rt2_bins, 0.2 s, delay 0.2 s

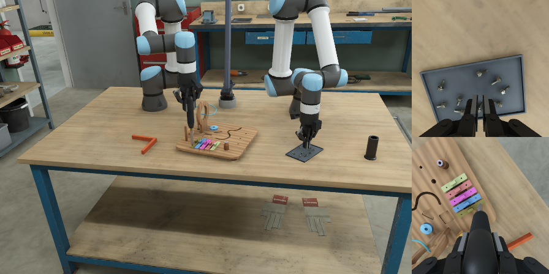R 544 -73 223, -1 -1 -100, 74 -68 0, 30. L 496 421 46, -1 0 -100, -71 70 0, 6. Camera 1915 318 796, -87 -21 -46, -21 98 -5

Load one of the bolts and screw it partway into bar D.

0 128 128 128 128 128 128 194 123 130 128 128 128 178 231
